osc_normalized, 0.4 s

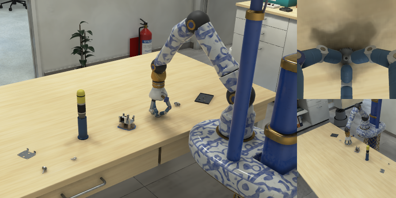R 476 75 9, -5 1 -100, 69 72 -3, 16, tips 0 -16 133, 14 8 133, -14 8 133. Base. Camera -785 1140 884, 71 -56 -43, -61 -79 3

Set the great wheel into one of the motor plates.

[-0.001, 0.001, -0.016, 0.000, 0.000, 0.000, 0.93, 0.000, 0.037, 0.000, -0.026, -0.019, -0.002, 0.026, -0.019, -0.002, 0.000, 0.000, 0.000]
